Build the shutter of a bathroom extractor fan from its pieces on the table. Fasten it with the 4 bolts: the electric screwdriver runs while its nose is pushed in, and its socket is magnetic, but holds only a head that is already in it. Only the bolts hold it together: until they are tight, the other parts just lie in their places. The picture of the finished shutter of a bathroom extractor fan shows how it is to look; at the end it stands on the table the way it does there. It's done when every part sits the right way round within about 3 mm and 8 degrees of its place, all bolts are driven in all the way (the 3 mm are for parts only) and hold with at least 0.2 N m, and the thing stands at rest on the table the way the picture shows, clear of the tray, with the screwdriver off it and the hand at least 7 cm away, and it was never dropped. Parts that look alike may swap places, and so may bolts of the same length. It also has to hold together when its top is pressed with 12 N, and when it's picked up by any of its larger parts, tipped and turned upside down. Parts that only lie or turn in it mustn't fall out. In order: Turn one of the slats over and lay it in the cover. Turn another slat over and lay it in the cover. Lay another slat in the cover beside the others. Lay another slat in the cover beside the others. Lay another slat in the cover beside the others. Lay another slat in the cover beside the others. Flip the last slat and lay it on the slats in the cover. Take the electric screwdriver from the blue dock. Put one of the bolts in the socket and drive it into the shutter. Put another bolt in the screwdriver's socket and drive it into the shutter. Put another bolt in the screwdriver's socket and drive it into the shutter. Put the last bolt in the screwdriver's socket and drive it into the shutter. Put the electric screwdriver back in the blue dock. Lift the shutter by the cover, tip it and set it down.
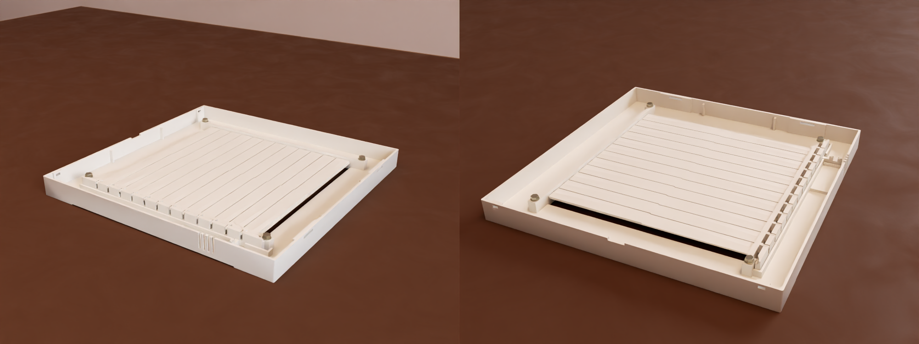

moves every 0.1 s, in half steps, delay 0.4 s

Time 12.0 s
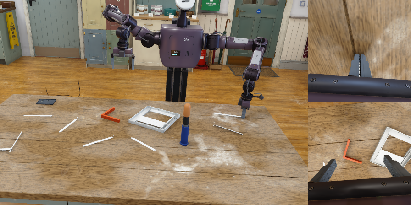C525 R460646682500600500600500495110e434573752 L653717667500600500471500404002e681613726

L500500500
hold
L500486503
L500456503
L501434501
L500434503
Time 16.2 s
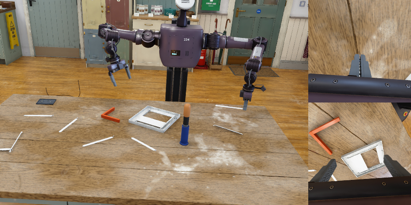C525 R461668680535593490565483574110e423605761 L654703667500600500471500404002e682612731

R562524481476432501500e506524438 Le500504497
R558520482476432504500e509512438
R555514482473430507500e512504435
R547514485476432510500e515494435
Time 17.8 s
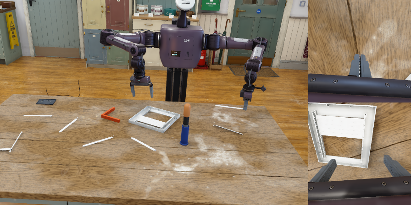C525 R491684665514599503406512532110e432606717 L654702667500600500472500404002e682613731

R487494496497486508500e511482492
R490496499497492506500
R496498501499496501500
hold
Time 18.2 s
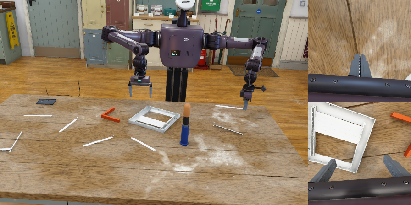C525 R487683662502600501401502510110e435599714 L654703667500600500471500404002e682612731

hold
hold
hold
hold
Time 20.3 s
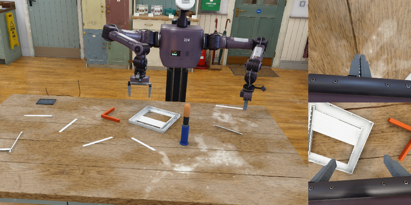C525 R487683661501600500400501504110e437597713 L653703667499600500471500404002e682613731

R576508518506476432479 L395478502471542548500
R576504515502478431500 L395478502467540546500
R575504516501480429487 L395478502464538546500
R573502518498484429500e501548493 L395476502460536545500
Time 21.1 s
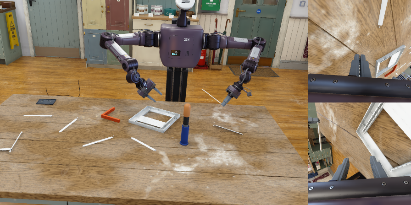C525 R518687668575562523441578479048e432610717 L614696667439578484443443441002e684616744

R542500512496498453500 L401470505447518541500e489508435
R524502507497500472500 L407474505449512539500
R508500503499502487500 L415474505450508538500e477536419
R501498501 L431476506457504531500
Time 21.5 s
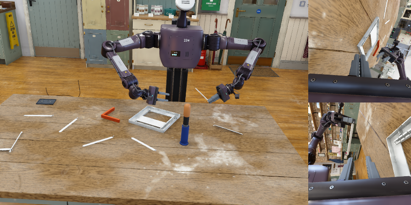C525 R533687671594518529490596472027e434624714 L592690667414547477457412479002e684617743

L450486507469500522500
L470490504480500514500
R500498503
hold
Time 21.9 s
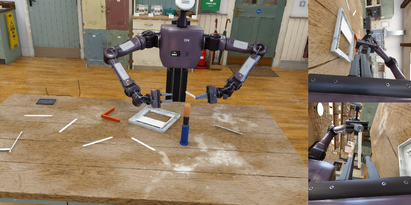C525 R537687672596501529508595471027e437634714 L572684667404512475484403518002e681621727

L500500503
hold
hold
hold
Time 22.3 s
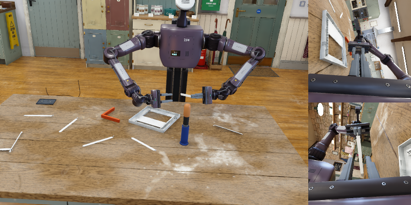C525 R537687672596501529507595471027e437634714 L567682668403500474492405530002e677627720

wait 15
R514498506500500500493
R538500513499500499500
R558500519
R565498523499500499504
R566498522
R565500523
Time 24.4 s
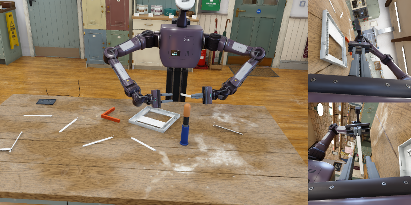C525 R538687673596501529507595471027e437634713 L567683668403501474492405529002e677627720

R556500520497502500500
R545498517
R532498513
R523498509
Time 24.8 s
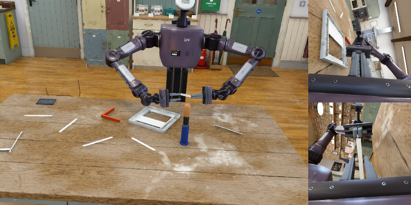C525 R552687677596500529509595470020e441638710 L567683668403501474492405529002e677627720

R514498506
hold
hold
R497500503500500500479
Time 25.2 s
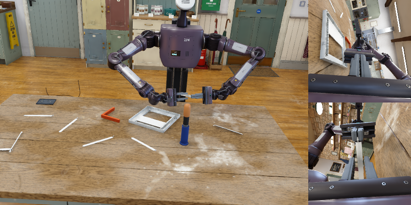C525 R563687680596501529508595469021e445641708 L567683668403500474492405529002e677627720

hold
hold
hold
hold
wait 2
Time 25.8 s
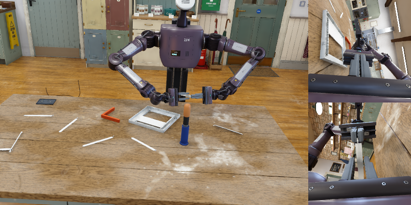C525 R565687681596501529508595469021e445642707 L567683668403500474492405529002e677627720

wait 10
L499498501500500500524
hold
hold
hold
hold
hold
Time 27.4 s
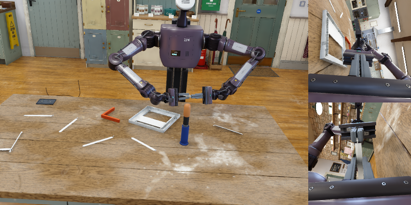C525 R565687681596501528508595469012e445642707 L567682668403500474492405529002e677627720

R499498501 L501500501
R480500494499500501500 L524500507
R458502486497500506500 L554500515500500497500
R446508477486500523500 L575506502503500483500
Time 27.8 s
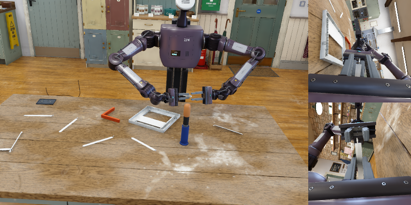C525 R565687681596501529508595469012e445642707 L567682667403500474492405529026e677627720

R442518467473498541500 L584514482509500466500
R442526459466496553500 L587522460513500451500
R445530456464494561500 L585528444516502439500
R445528456464490563500 L587528437518502435500
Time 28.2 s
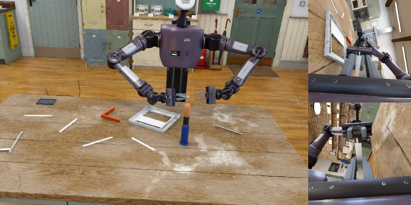C525 R559688678596506528504594467012e443640708 L575683669403503474489405528026e680625725

R441528454464488563500 L591528436516500434500
R440526456464488563500 L590528437518500432500
R440524456466486565500 L590526437518500432500
R438522454470484566500 L591522439518500432500
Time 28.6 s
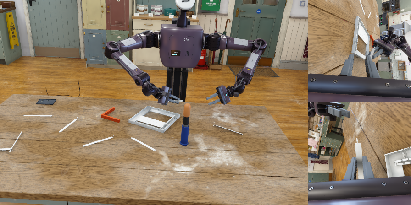C525 R546694669583550524470577443012e441623705 L594688659412542477453414519026e683617736

R438520454473482566500 L592520437518500432500
R440524456474482565500 L590516437516502434500
R444532460477484559500 L582514444515502438500e426464393
R462540473484488541500 L567510457512500449500
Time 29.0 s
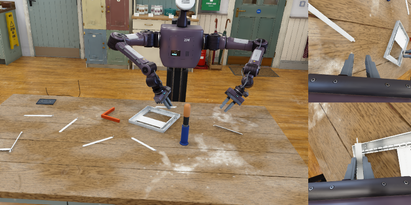C525 R533699658547587512449538423012e448607698 L615695645444581485417445509026e681614726

R482546490493494521500e548512475 L548502466507500462500
R494534500 L524500485506500477500
L507500496501500490500
hold
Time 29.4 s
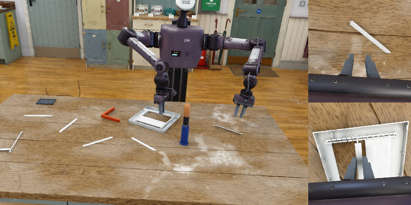C525 R520706648503600498451500413012e465597689 L635699632486599497401486505026e669608704

hold
hold
hold
hold
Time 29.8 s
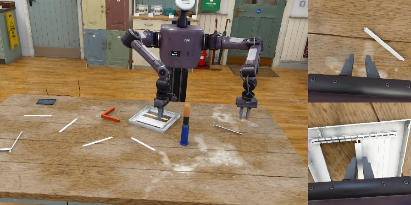C525 R519711647497600496452495412012e471599686 L640699629500600500400500505026e662605696

hold
hold
hold
hold
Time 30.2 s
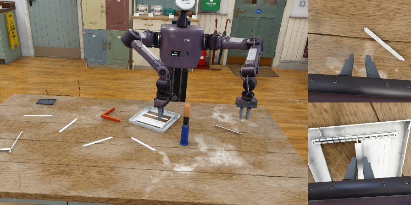C525 R519711647497600496452495412012e471599686 L640699629500600500400500505026e661605696

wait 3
R499502501
R499508501
R499512501499502499500
R500514500
R499512501
R499508501
R499504501
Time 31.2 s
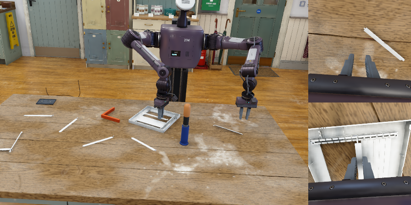C525 R519712647497600496452495412012e471599686 L640699629500600500400500505026e661605696

hold
hold
hold
hold
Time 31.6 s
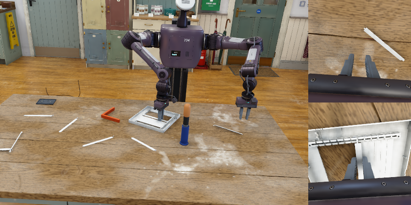C525 R519715647498600496451495413012e471601685 L640699629500600500400500505026e661605696

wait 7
R500500503501500499514
R500500503501500499509
hold
hold
hold
hold
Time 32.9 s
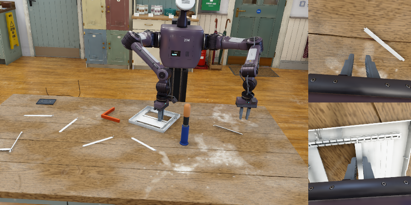C525 R519715647498600496451496413012e471601685 L640699629500600500400500505026e661605696

R497498503
R497496503
R497492500500500500485
R496490499501500499500
R494494497
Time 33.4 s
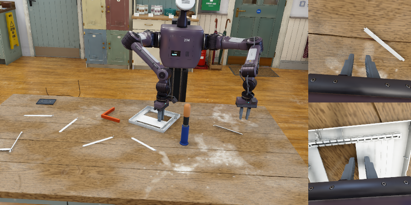C525 R519715647498600496451496413021e471601685 L640699629500600500400500505026e661605696

R494498497503500497500
R496500499506500497500
R497500497
R499504499e501514496
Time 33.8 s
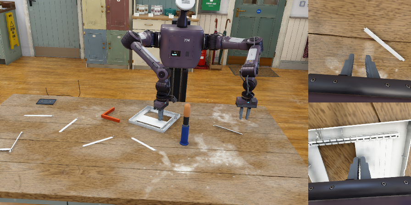C525 R519714647499600497451497413003e471601685 L640699629500600500400500505026e661605696

R499506501
R499506501e500518497
R501504501
R503502500
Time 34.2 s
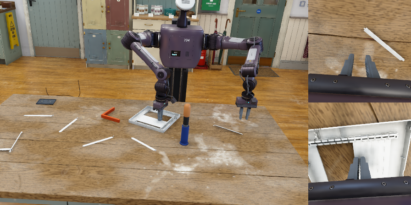C525 R519714646500600500451500413003e471601685 L640699629500600500400500505026e661605696

R504502499
R506502497
R506498497
R504496499
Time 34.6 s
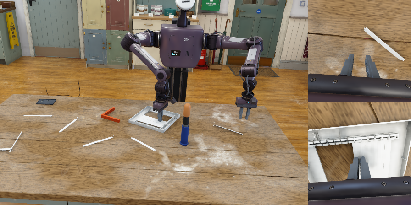C525 R518715646500600500451500413003e470604685 L640699629500600500400500505026e661605696

R501490501
R500486503
R497490503
hold
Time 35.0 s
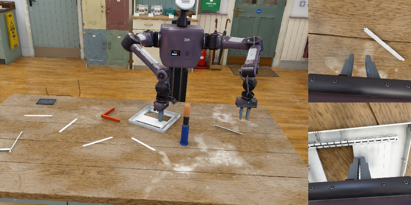C525 R520715645500600500451500413003e471604685 L640699629500600500400500505026e661605695

R499498501
hold
hold
hold
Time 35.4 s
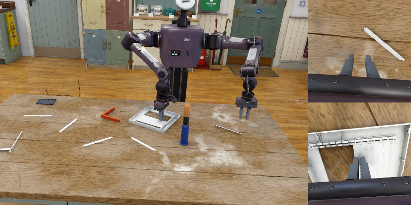C525 R520713645500600500451500413003e471603685 L640699629500600500400500505026e661605696

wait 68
L497502503500492500500
L491514503500468500500
L487528501500446500506
L483534500500434500500
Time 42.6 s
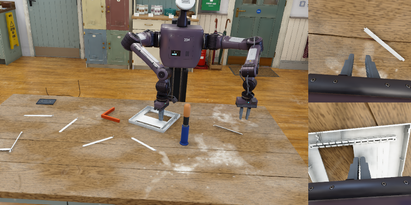C525 R520713645500600500451500413003e471603685 L640699629500600500400500505026e661605696

L482536501500428500500
L483536503500426500500
L483536500500430500500
L483532500499440499500
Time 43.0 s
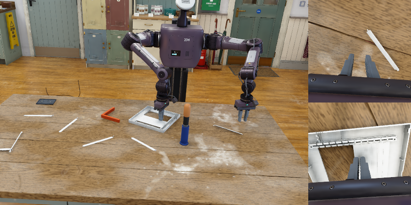C525 R520713645500600500451500413003e471603685 L638704629500600500403500475026e661607695

L484526496499454499500
L486516491500476500500
L486508489
L490502490
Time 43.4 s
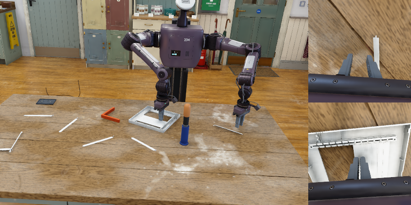C525 R520713645500600500451500413003e471603685 L634712628500600501430500429032e659614693

L492498491
L492498491
L490498490
L489496491
